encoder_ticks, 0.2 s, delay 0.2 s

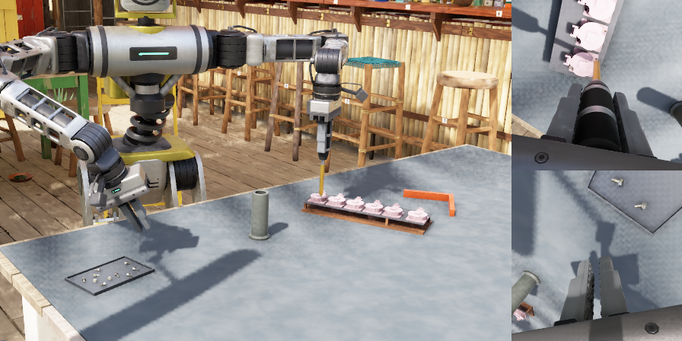R joints 91 41 -115 90 -61 50 53, 458 -117 83, -8 47 -88, -34 -84 -42, 8. L joints 88 89 -88 124 -90 90 -101, 321 373 178, 0 0 -100, 70 -71 0, 30. Torso joints 395. Base. Camera 1734 -404 589, -88 37 -29, 38 92 2
3082,2509,744,3076,1351,2622,2655,8,3044,3066,1047,3459,1020,3068,901,30,395,0,0,2048

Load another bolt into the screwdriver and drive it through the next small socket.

3144,2463,644,3037,1310,2633,2973,9,3039,3066,1042,3460,1015,3059,902,0,400,0,0,2048
